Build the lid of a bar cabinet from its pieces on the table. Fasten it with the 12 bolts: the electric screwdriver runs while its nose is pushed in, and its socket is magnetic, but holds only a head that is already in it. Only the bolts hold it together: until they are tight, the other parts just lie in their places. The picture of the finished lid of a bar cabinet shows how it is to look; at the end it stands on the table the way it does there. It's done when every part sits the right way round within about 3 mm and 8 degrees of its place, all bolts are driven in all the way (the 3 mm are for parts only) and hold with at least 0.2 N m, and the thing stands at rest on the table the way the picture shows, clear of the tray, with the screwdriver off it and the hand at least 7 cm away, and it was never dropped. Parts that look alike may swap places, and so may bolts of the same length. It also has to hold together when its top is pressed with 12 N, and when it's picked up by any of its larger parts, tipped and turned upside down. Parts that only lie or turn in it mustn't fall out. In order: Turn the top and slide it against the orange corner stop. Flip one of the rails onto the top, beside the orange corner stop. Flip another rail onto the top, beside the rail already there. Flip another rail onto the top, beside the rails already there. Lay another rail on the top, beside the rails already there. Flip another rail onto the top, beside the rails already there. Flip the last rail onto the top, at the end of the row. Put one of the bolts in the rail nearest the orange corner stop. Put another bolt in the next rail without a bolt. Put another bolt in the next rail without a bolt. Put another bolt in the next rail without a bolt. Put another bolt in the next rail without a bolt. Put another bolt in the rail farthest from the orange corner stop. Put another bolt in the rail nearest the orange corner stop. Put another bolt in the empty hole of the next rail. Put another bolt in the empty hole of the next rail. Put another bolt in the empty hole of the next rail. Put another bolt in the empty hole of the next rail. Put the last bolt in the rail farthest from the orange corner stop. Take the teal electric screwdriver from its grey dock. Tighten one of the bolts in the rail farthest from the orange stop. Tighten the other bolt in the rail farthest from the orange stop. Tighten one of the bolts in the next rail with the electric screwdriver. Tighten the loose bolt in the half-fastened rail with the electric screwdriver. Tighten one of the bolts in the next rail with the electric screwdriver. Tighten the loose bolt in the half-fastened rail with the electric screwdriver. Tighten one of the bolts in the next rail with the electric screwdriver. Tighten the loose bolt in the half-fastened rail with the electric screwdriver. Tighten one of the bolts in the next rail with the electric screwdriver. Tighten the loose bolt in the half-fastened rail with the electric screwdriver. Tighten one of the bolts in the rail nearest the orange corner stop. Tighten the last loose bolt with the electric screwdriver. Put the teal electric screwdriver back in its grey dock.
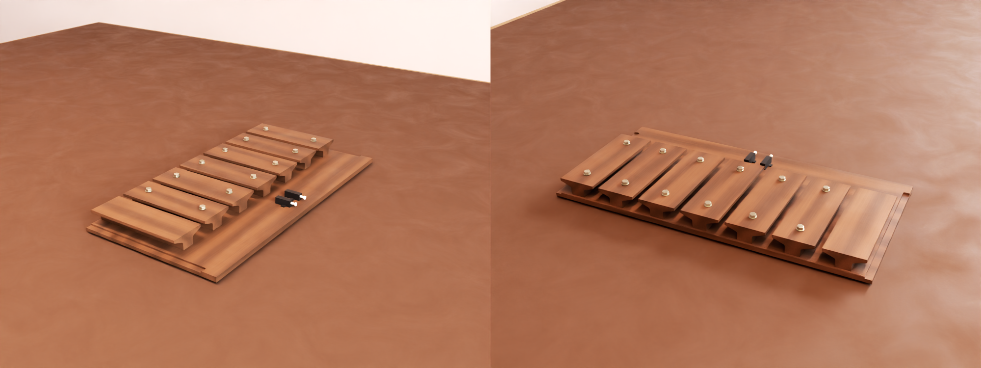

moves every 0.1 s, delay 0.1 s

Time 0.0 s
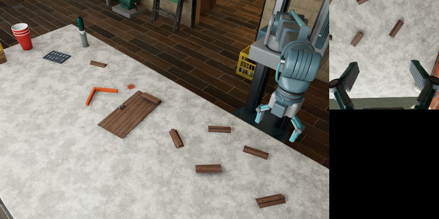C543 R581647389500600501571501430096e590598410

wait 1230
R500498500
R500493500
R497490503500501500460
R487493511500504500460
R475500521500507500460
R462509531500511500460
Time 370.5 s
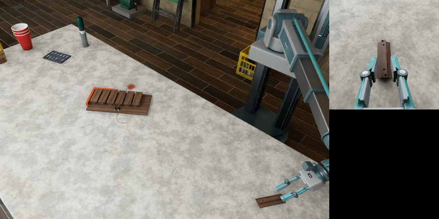C543 R607721379420557482479501598026e653686414

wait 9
R500504500
R500509500
R500513499
R500514499
R500510499
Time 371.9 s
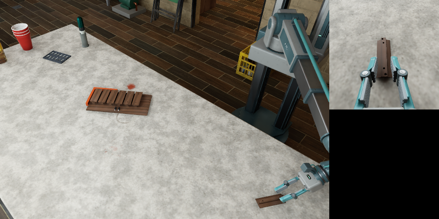C543 R607724379420557482479501598026e653688414

R500506500
hold
R500501500500500500474
hold
hold
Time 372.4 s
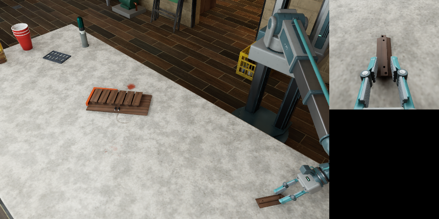C543 R607726379420557482479501598026e653690413

hold
hold
hold
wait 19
R499496500
R499489501
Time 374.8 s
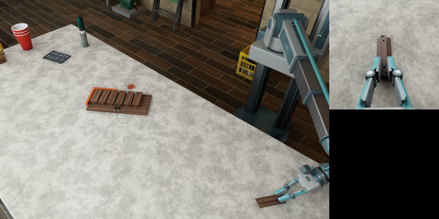C543 R607726379420557482479501598013e653690413

R493478507498501496500
R484468516495502492500
R474465527492504486500
R466469534490505483500
R463476538488506480500
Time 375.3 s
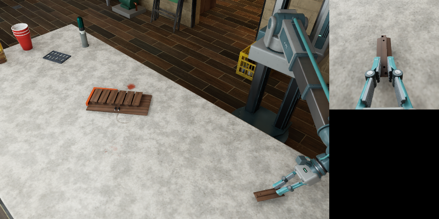C543 R602717383424562481481507598013e647680418

R461482539488506480500
R460485539489507479500
R460487540490507479500
R459488540491507479500
R459489540491507479500
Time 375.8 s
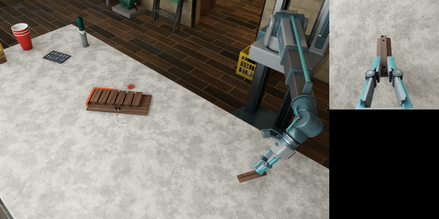C543 R586709399443579476496526596013e624664437

R460491539492508479500
R460493539492509479500
R461494539493509479500
R461495540493509478500
R462495539494508478500
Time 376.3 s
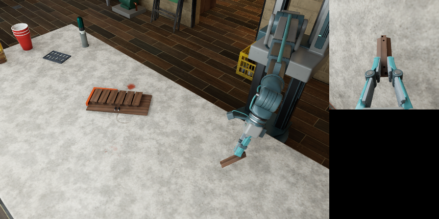C543 R569705416466589471517536592013e599656455

R462496540495509478500
R461498539495509478500
R460499539496509478500
R459499539496509478500
R460499540497509477500
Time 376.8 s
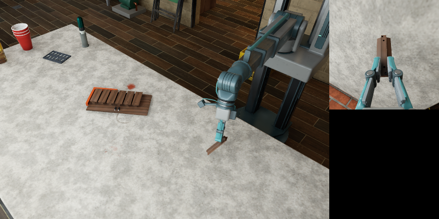C543 R552704433492594465540535585013e572653472

R461499540498509477500
R461500539499509477500
R461501539499508477500
R461503539500508477500
R461506539500508478500
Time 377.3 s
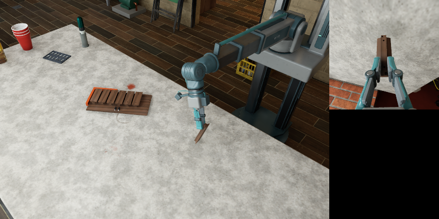C543 R535704450518591462560521577013e544654488

R462509537501508479500
R470513530501506483500
R480517519501504489500
R491515508
hold
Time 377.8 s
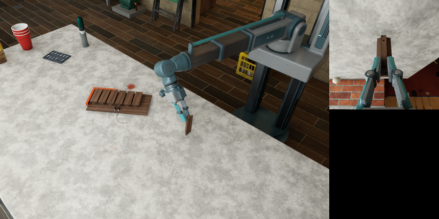C543 R521708464539583459571502571013e521662500

hold
hold
R500500500
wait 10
R500501500499499499500
R500502500
hold
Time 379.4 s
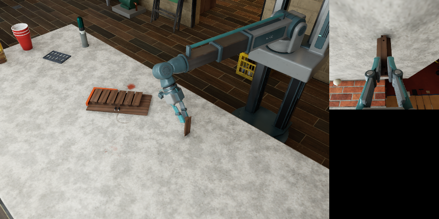C543 R521711464540582459571501570013e520665501

R500502500
hold
R500502500
hold
R500502500
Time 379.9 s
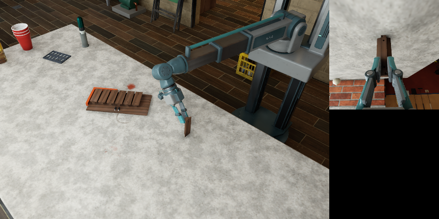C543 R521712464540582459571501571013e519665501

hold
R500500500
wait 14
R500500500500500500539
hold
hold
hold
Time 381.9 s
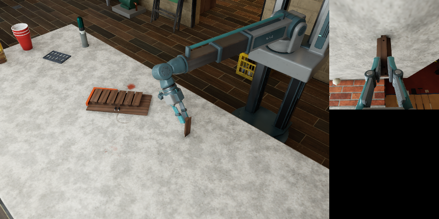C543 R521712464540582459571501571019e519665501

hold
hold
hold
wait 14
R500500500501500501500
R500500499503500503500
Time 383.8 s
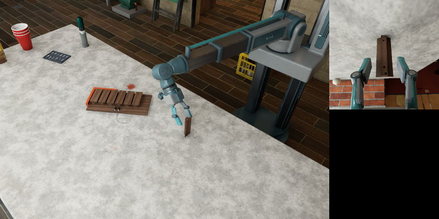C543 R521712464540582459571501571052e519665501

R501499499506500507500
R502499498510500511500
R503498498514500514500
R504498497516500516500
R504498497517500517500
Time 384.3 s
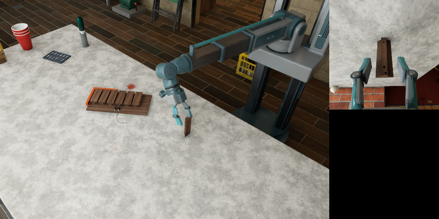C543 R521711464531589467570501571052e525661496

R504498497517500518500
R503498497517500518500
R503499497517500517500
R503499497516500517500
R503500497516500517500
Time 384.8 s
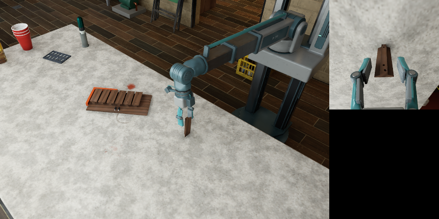C543 R523710463507599491570501571052e538655484

R503500497516500518500
R504500496517500518500
R504500496517500517500
R503501497517500517500
R503502497517500517500
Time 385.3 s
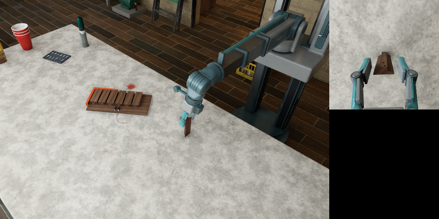C543 R524710461482597515570502572052e552656471

R503503497517500517500
R504502496517500517500
R503502497517500517500
R503503497517500518500
R503504497516500518500
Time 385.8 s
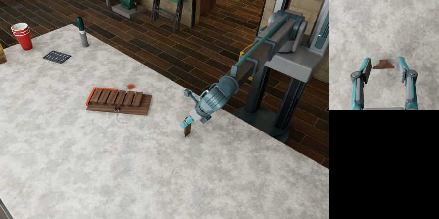C543 R526711460460584537569501572052e563664458

R503504497516500518500
R503504497516500517500
R502503498517500517500
R502504498517500517500
R502505498517500517500
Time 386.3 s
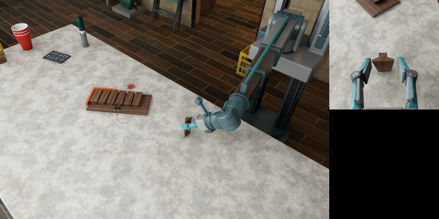C543 R527713458441560555569501572052e573677449

R502506497517500517500
R502506497517500517500
R502505498516500517500
R502505498515500516500
R501504499512500513500
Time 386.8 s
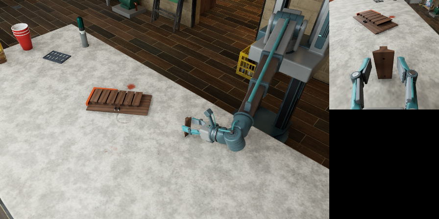C543 R528715457430529566569500573052e579694442

R501503499509500509500
R501501500505500505500
hold
hold
hold
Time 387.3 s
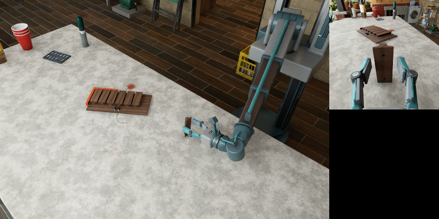C543 R528716457428511568569500573052e581704440

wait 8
R500500500500500500473
hold
hold
hold
hold
hold
hold
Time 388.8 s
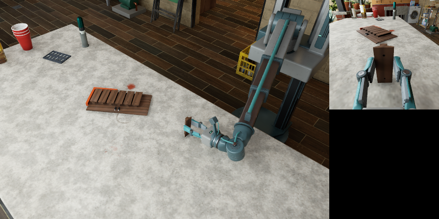C543 R528716457428511568569500573036e581704440

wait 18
R499495501
R497489503498500500500
R492485510493500499500
R486486518487500498500
R480491525482501497500
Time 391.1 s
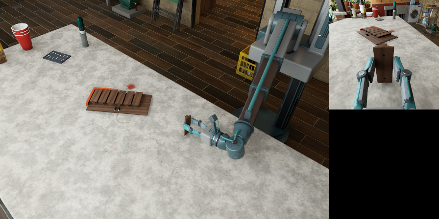C543 R527713458428513568569502573036e580700441

R477494528479501497500
R476497528478501496500
R476498529477502496500
R476499529477503496500
R477499530477503496500
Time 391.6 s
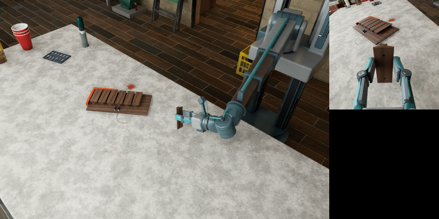C543 R518710469430535562570519569036e572687455

R477499530478504496500
R478500530478504495500
R477501529478505495500
R477502529478505495500
R476501530478506494500
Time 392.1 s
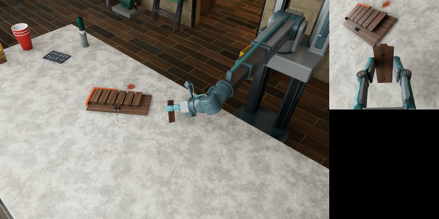C543 R508710482436558550576535555036e561675472

R476501530479506494500
R476502530479507493500
R477503530479507493500
R477504529479507493500
R476504529480508493500
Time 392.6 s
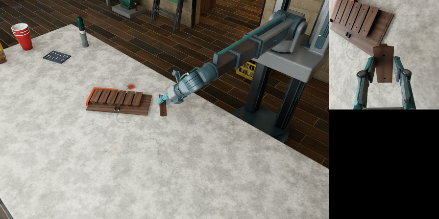C543 R498711495447577534584542535036e548667491

R476505528480508492500
R476505528480509492500
R477506529481509491500
R477507530481509491500
R477508530482509490500
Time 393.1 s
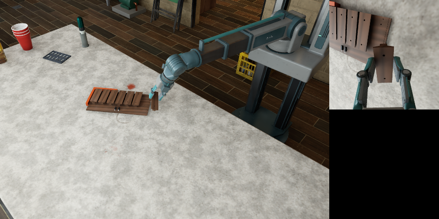C543 R487713508461591514592538510036e530662515

R478509529482509490500
R480512526483509490500
R483515523485508491500
R488518517490505493500
R493519510
